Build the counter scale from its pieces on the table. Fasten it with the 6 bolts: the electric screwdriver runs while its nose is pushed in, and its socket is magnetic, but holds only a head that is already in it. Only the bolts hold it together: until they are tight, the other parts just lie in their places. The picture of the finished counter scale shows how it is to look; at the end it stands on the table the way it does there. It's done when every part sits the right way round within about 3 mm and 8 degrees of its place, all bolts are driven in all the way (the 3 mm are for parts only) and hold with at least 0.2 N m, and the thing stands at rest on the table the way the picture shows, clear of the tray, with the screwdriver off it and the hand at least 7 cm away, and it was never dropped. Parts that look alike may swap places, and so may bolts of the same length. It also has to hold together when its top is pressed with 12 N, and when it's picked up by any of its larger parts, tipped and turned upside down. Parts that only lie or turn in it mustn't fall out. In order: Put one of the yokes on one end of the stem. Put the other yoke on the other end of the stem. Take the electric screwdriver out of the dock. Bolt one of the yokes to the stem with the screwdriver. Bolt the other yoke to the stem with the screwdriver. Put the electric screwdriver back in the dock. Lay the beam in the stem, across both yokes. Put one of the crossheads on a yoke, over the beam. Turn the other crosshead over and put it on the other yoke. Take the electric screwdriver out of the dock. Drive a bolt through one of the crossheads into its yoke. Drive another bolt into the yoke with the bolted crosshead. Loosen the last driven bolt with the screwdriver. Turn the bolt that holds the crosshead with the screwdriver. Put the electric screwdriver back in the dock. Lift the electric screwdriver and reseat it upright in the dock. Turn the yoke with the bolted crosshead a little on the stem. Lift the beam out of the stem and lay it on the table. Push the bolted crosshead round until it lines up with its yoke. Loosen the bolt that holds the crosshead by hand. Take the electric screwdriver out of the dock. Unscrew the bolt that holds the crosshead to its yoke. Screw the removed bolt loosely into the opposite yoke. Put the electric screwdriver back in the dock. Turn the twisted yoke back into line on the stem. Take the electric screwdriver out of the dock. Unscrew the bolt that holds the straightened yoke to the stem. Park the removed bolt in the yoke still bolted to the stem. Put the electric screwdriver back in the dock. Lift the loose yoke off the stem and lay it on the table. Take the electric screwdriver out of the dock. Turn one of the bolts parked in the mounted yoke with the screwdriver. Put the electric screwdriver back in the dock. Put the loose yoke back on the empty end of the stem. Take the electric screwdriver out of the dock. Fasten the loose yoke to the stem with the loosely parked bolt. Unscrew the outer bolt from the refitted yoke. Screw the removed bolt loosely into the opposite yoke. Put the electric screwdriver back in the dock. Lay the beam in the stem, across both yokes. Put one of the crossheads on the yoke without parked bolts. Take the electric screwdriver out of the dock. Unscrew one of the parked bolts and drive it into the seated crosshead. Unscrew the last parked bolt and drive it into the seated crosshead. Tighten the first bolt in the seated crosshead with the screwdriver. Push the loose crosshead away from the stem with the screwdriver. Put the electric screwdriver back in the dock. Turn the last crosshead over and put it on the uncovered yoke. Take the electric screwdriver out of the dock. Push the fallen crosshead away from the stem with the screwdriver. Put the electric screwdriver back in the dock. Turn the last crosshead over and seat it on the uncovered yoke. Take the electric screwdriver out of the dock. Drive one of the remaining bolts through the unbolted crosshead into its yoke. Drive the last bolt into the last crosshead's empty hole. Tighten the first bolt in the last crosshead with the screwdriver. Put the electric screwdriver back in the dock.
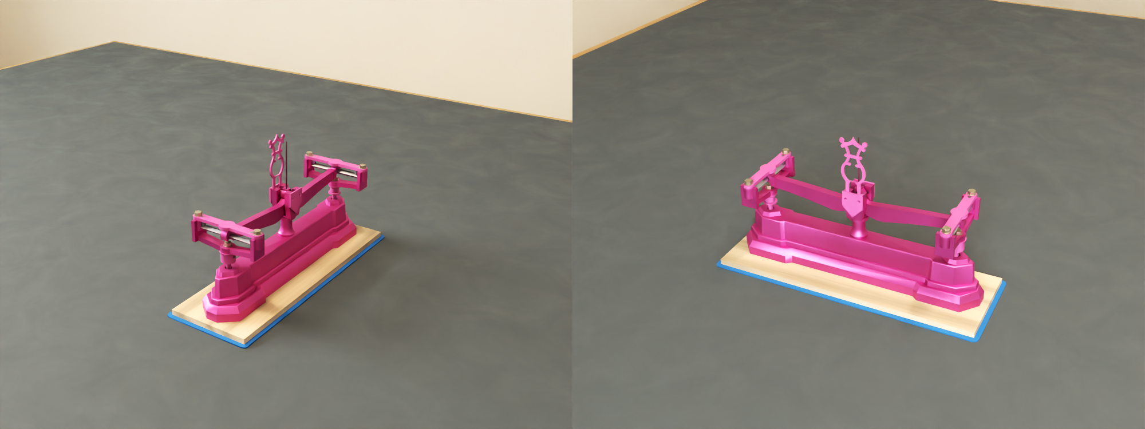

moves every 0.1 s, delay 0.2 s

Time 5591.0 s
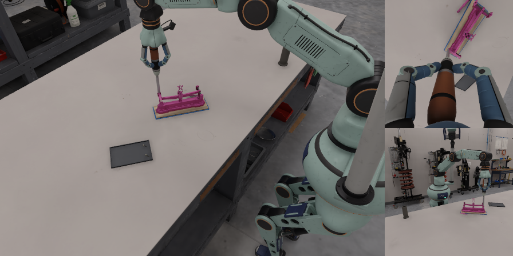C546 R463657478499600502527502404023t500475644i514507642m485507643e543588441

hold
hold
hold
hold
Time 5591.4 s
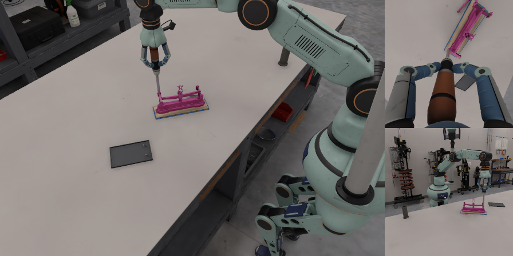C546 R463657478499600502527502404023t500475644i514507642m485507643e543588441

hold
hold
hold
hold
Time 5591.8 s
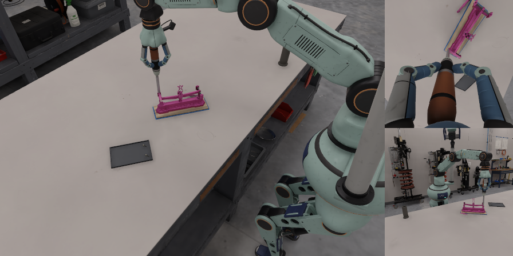C546 R463657478499600502527502404023t500475644i514507642m485507643e543588441

hold
hold
Ri482484486
hold
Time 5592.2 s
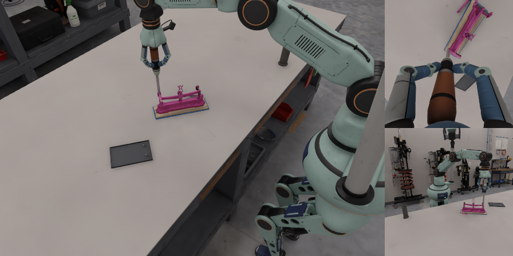C546 R463657478499600502527502404023t500475644i514507642m485507643e543588441

hold
hold
hold
hold
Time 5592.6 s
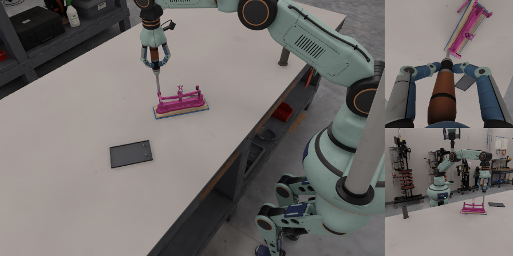C546 R463657478499600502527502404023t500475644i514507642m485507643e543588441

hold
hold
hold
hold
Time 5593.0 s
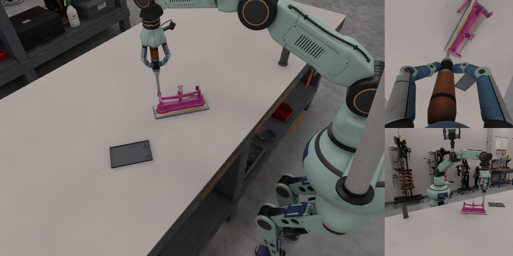C546 R463657478499600502527502404023t500475644i514507642m485507643e543588441

hold
hold
hold
hold
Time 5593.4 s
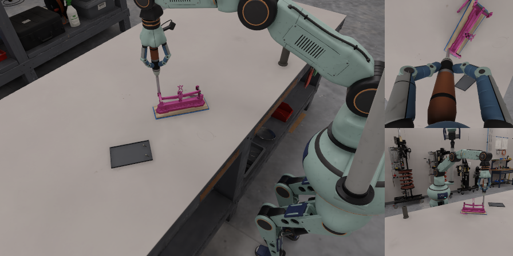C546 R463657478499600502527502404023t500475644i514507642m485507643e543588441

hold
R500497499
R500496500
R500494500
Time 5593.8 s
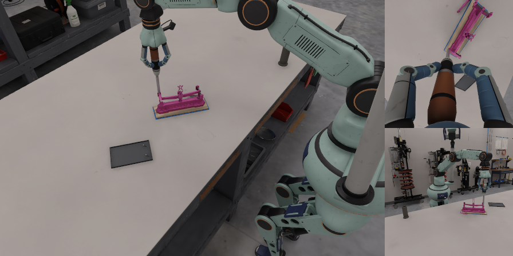C546 R463657477499600502527502404023t500475644i514507642m485507643e543588441

R501494500t500529483
R501493498
R501491496
R502491489
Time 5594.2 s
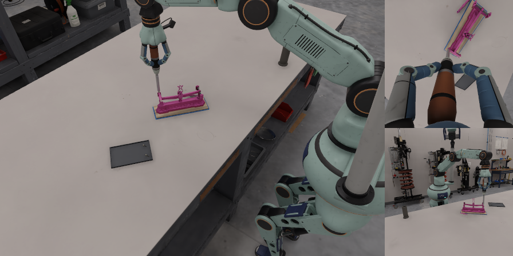C546 R463655477499600502527502404023t500475644i514507642m485507643e544587441

R504494481
R505499476
R506503475
R505505478
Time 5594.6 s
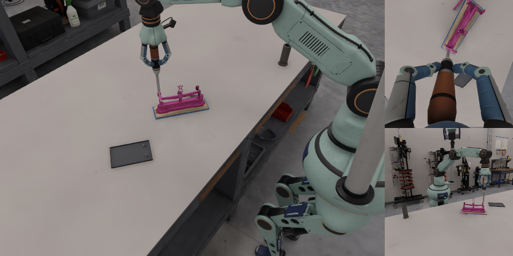C546 R464653471499600502527502404023t500475644i514507642m485507643e545583438

R504503485
R502501492
hold
R500500500
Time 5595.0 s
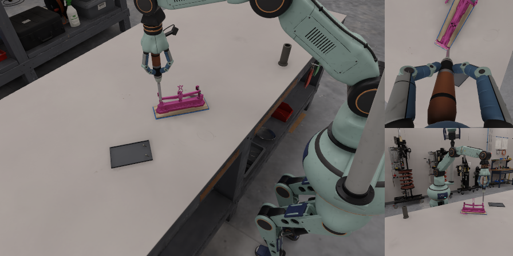C546 R466655463499600502527502404023t500475644i514507642m485507643e548576434

hold
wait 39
R501500500
R501501501
R502501501
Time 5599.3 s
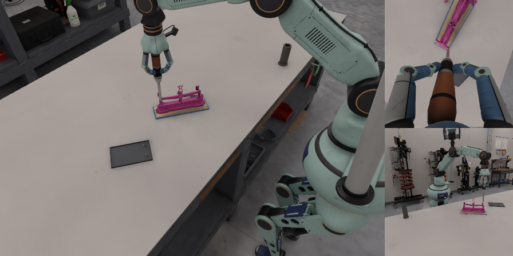C546 R466655463499600502527502404023t500475644i514507642m485507643e548576434

R502502501
R501502501
R500502500
R500502499t500529484
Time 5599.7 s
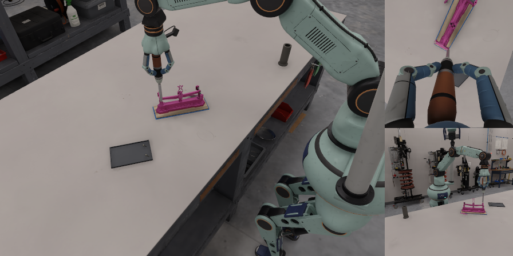C546 R467656463499600502527502404023t500475644i514507642m485507643e548576434

R500499500t500528484
Ri483483486
Rt500529483
hold
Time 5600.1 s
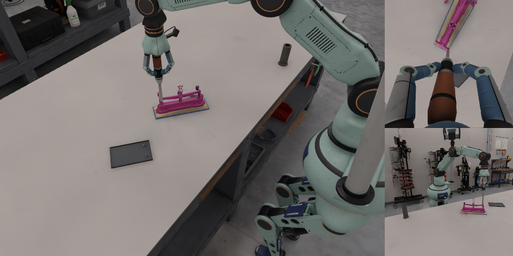C546 R467656463499600502527502404023t500475644i514507642m485507643e548576434

Rt500528484
hold
hold
hold
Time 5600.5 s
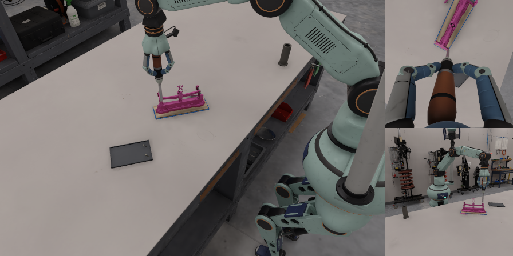C546 R467656464499600502527502404023t500475644i515507642m485507643e548576434

Rt500529484
hold
hold
hold
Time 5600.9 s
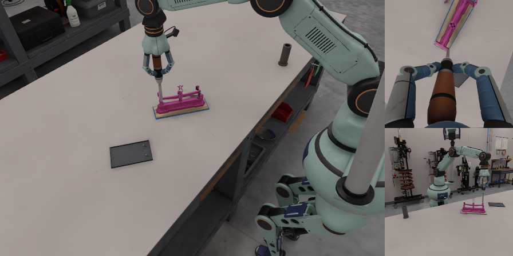C546 R467656464499600502527502404023t500475644i515507642m485507643e548576434

hold
hold
hold
hold
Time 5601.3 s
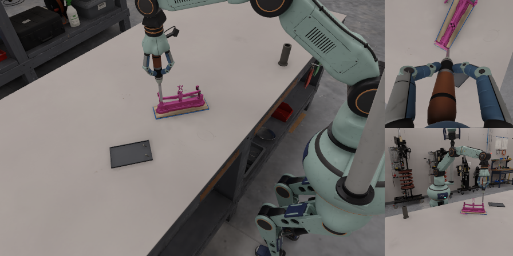C546 R467656464499600502527502404023t500475644i515507642m485507643e548576434

hold
Ri482484485
hold
hold
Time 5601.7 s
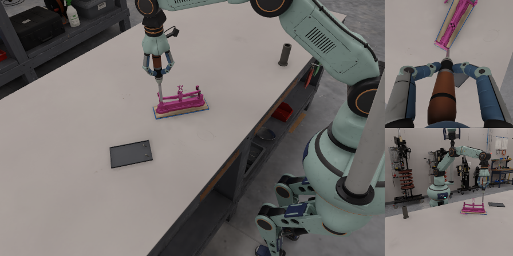C546 R467656464499600502527502404023t500475644i515507642m485507643e548576434

hold
hold
hold
hold
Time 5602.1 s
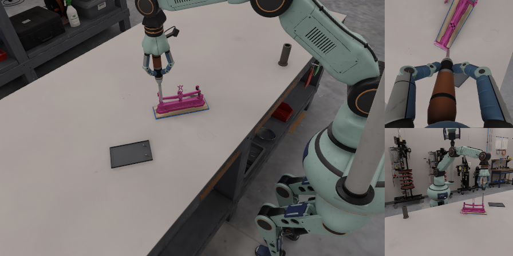C546 R467656464499600502527502404023t500475644i515507642m485507643e548576434

hold
hold
hold
hold
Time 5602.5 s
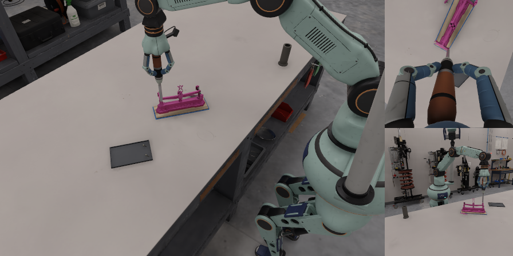C546 R467656464499600502527502404023t500475644i515507642m485507643e548576434

hold
hold
hold
hold
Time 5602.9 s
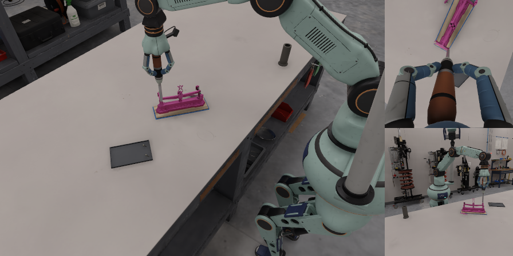C546 R467656464499600502527502404023t500475644i515507642m485507643e548576434

Ri482484486
hold
hold
hold
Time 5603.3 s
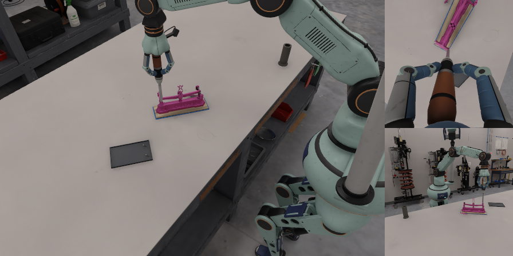C546 R467656464499600502527502404023t500475644i514507642m485507643e548576434

hold
hold
hold
hold
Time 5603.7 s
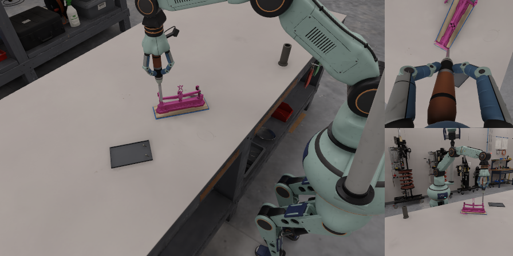C546 R467656464499600502527502404023t500475644i514507642m485507643e548576434

hold
hold
hold
hold
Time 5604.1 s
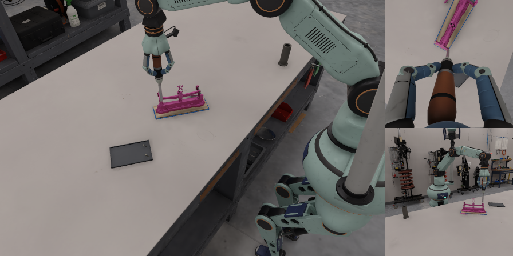C546 R467656464499600502527502404023t500475644i514507642m485507643e548576434

hold
hold
hold
hold
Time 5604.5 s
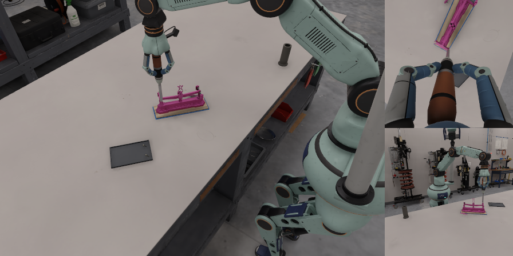C546 R467656464499600502527502404023t500475644i514507642m485507643e548576434

hold
hold
hold
hold
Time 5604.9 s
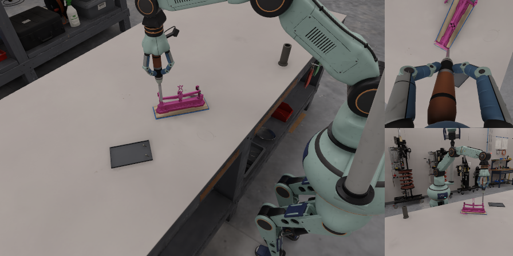C546 R467656464499600502527502404023t500475644i514507642m485507643e548576434

hold
hold
hold
hold
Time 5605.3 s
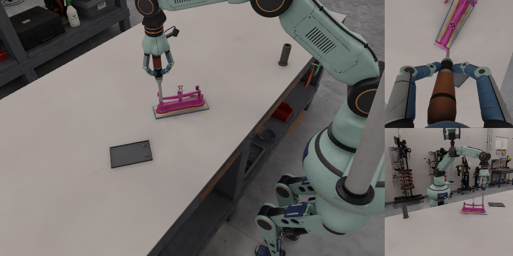C546 R467656464499600502527502404023t500475644i514507642m485507643e548576434

hold
hold
hold
hold
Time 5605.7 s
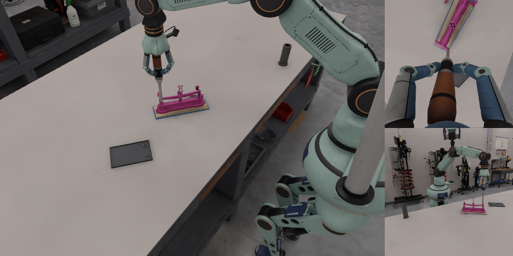C546 R467656464499600502527502404023t500475644i514507642m485507643e548576434

hold
hold
hold
hold
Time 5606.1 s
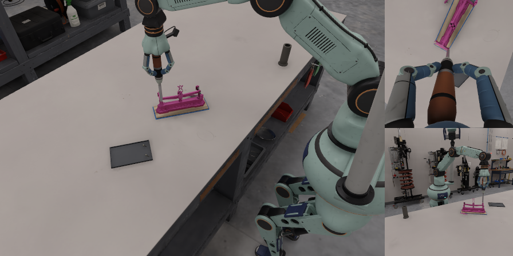C546 R467656464499600502527502404023t500475644i514507642m485507643e548576434

hold
hold
hold
hold
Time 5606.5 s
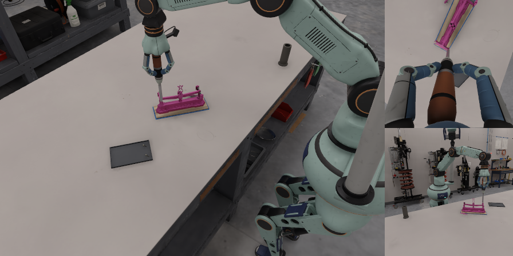C546 R467656464499600502527502404023t500475644i514507642m485507643e548576434

hold
hold
hold
R500501499
